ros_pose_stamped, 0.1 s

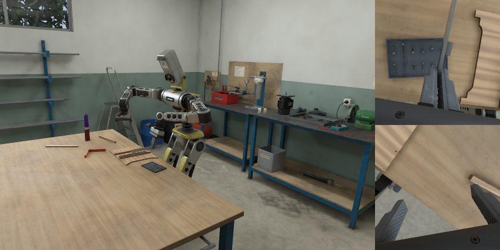R 391 -248 133, 0 1 -100, 82 -57 0, 95. L 396 248 130, 33 -2 -95, -6 -100 0, 4. Base. Camera 1178 1722 708, -57 -79 -25, -82 58 3
right_pose: {position: {x: 0.3915, y: -0.2481, z: 0.1331}, orientation: {x: -0.885, y: -0.465, z: -0.004, w: 0.003}}
right_gripper: {position: 0.0949}
left_pose: {position: {x: 0.3961, y: 0.2484, z: 0.1301}, orientation: {x: 0.986, y: -0.028, z: 0.165, w: 0.007}}
left_gripper: {position: 0.0038}
base: {forward: 0.0000, left: 0.0000, turn_left: 0.000}

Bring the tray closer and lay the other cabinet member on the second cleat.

right_pose: {position: {x: 0.3930, y: -0.2359, z: 0.1406}, orientation: {x: -0.907, y: -0.419, z: -0.024, w: 0.025}}
right_gripper: {position: 0.0894}
left_pose: {position: {x: 0.3976, y: 0.2352, z: 0.1322}, orientation: {x: 0.986, y: -0.036, z: 0.162, w: 0.029}}
left_gripper: {position: 0.0014}
